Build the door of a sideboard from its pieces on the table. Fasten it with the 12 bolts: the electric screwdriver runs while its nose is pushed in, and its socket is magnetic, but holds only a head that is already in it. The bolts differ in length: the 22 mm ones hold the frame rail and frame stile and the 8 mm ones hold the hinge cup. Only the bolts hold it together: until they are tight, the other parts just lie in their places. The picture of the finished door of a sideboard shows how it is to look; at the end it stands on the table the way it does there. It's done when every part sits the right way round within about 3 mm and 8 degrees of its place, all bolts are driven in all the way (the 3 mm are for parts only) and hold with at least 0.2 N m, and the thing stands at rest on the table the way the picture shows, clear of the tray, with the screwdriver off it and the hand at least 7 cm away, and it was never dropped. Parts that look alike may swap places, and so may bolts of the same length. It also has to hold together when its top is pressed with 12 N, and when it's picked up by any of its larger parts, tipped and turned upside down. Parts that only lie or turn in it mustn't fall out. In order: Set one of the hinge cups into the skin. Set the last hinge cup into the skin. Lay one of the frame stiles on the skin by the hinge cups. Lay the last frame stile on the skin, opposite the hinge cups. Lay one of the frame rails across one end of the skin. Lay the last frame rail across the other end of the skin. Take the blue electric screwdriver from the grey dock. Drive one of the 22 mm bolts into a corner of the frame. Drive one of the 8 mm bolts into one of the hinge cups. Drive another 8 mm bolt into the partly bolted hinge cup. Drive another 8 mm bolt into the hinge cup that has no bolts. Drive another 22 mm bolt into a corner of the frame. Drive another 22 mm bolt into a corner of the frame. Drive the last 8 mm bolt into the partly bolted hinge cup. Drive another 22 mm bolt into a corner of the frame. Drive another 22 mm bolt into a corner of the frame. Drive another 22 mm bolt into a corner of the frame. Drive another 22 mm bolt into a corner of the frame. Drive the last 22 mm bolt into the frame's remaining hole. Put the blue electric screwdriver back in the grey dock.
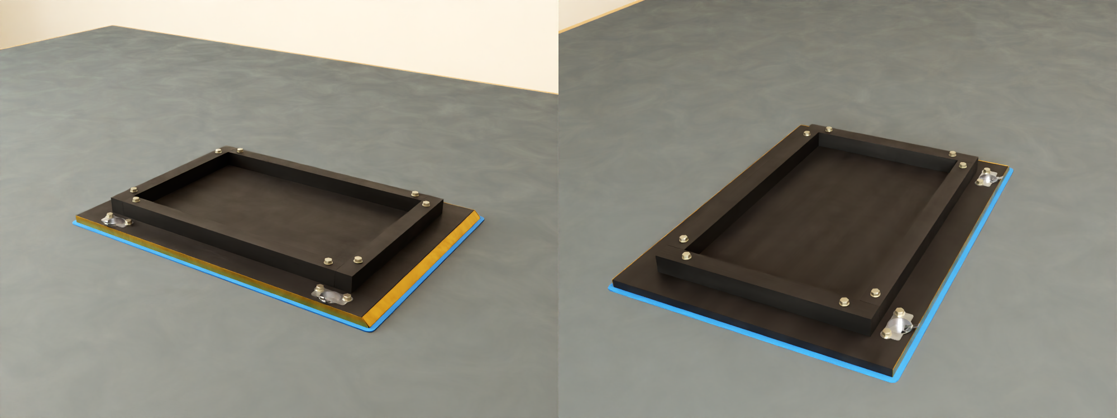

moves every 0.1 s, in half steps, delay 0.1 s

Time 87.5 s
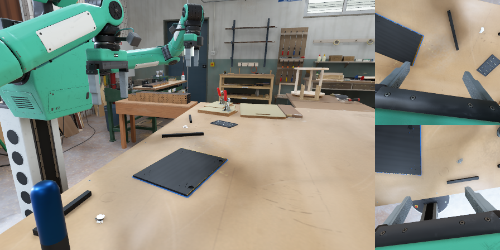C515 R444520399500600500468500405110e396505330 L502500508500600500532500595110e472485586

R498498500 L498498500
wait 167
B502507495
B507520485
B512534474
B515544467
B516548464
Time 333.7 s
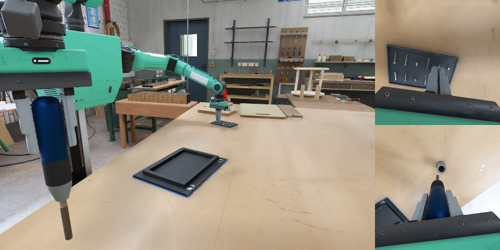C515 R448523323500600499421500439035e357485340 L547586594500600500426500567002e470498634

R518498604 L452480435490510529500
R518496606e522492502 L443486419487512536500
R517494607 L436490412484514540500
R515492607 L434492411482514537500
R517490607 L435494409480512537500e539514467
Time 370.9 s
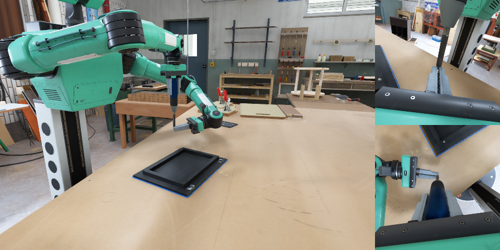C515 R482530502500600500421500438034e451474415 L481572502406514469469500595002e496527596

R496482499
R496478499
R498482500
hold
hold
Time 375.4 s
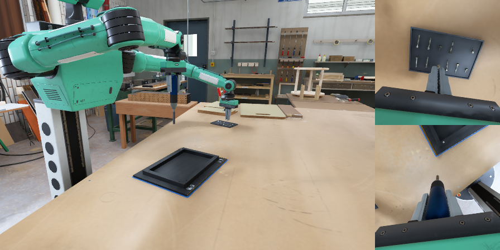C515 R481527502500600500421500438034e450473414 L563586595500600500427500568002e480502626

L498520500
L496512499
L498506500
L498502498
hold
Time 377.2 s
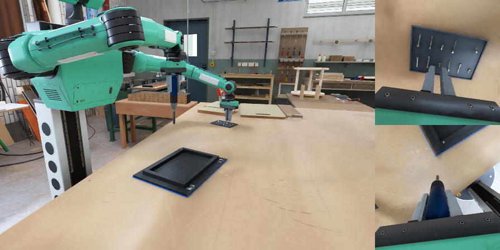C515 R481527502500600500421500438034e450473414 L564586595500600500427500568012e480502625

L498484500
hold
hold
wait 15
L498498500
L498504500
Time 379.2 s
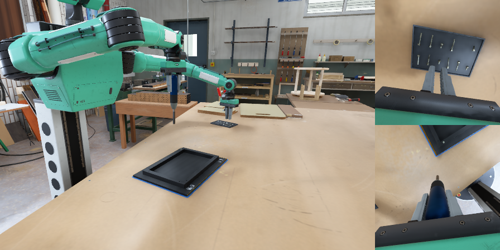C515 R481527502500600500421500438034e450473414 L564584595500600500427500568012e480501626

L496514499
L496526501
L495532503
L495524503
L498510500
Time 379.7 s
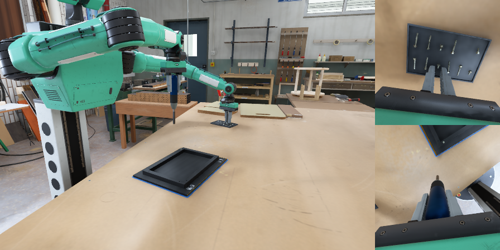C515 R482527502500600500421500438034e450473414 L564590595500600500427500568012e481502625

L496502499
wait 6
L496500499
L496498499
L496498497
L495500497
hold
L495502495
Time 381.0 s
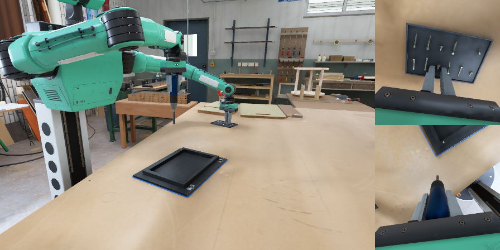C515 R481527502500600500421500438034e450473414 L564591595500600500427500568012e481503625

hold
hold
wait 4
L496502497500500500495
hold
hold
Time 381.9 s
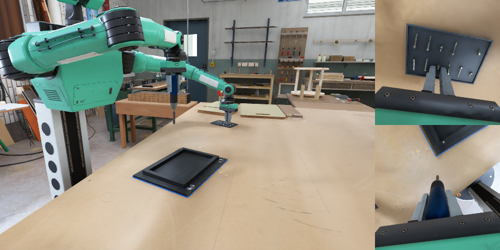C515 R481527502500600500421500438034e450473414 L564591595500600500427500568005e481503624

L496502497500500500497
hold
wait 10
R500490498 L496500499
R505478497 L496494499
R505478495 L496484499
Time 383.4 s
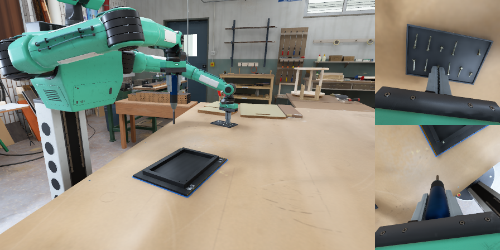C515 R482527502500600500421500438034e450473414 L564591595500600500427500568002e481503624

R501496494 L496468497
R497512495 L488462487499502504500
L468468467495506513500
L448478443491508523500
L435486428488510530500
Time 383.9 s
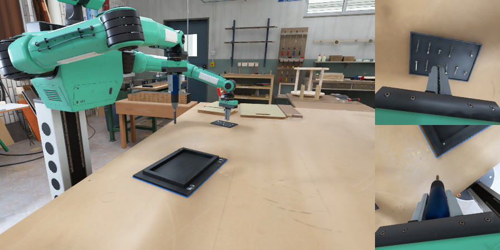C515 R483527501500600500421500438034e450473414 L560584592496600499428498570002e480501626

L428490420487512534500
L426492420485512534500
L426492420483512533500e520506480
L424490420483512533500
L425488418483512533500
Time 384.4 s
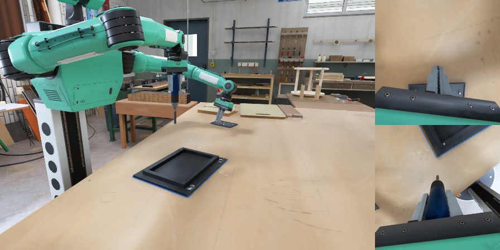C515 R483526501500600500421500438034e450473414 L541582571466593489439487578002e483503622

L425488416481510533500
L427486416481510533500
L427486416482510531500
L427486418480508531500e522518472
L427486418479508533500
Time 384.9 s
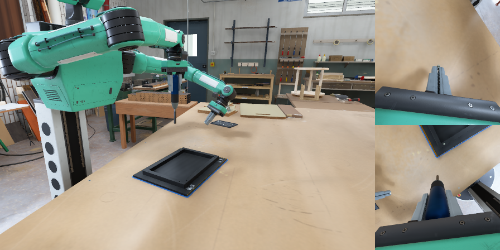C515 R483526501500600500421500438034e450473414 L521579549438576480452483586002e488507617

L427486418480508531500
L428488420480508531500
L430488421478506530500
L432486421478504530500e518532463
L432484421478504530500
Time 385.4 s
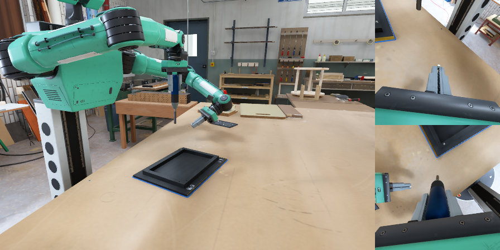C515 R483526501500600500421500438034e450473414 L501576527417550474464488592002e492514609

L436484422478504528500
L440486425478504526500
L447486436481502523500
L458488453486500518500e507526473
L471492470491500513500
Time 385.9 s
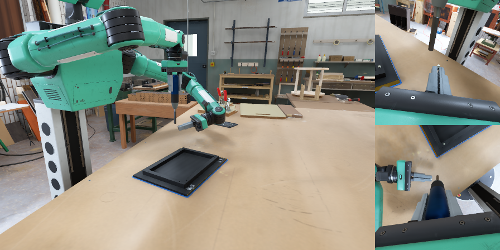C515 R483526501500600500421500438034e450472414 L485573507407521470469497595002e495524599

L483494482495500507500
hold
L496498497
hold
hold
hold
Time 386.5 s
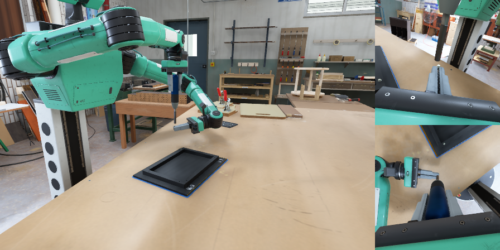C515 R483526501500600500421500438034e450472414 L481572502406513470469500595002e496527596

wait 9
R496498501
R493504505
R491508504
R491508504
R493504503
R494502501
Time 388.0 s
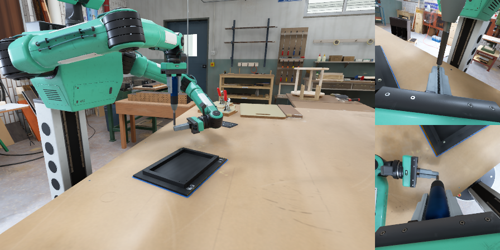C515 R482529503500600500421500438034e451473415 L481572502406513470469500595002e496527596

R494502499
R495506497
R496508497
R496512497 L498494500
R496512499
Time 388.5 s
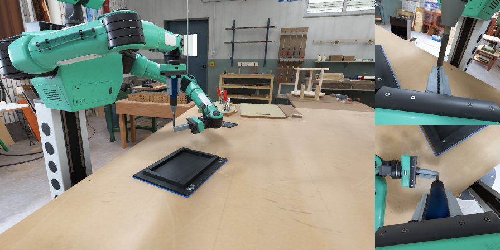C515 R481531503500600500421500438034e451474414 L481572502406514470469500595002e496527596

R496510499
hold
hold
R498500498
R498494498
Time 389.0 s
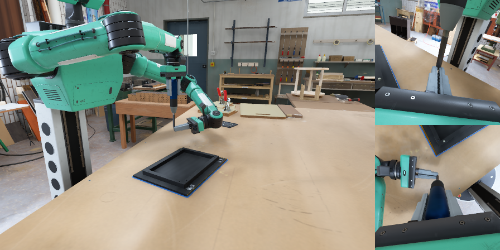C515 R481532503500600500421500438034e451475415 L481572503406514470470500595002e496527596

R498492500
hold
hold
hold
hold
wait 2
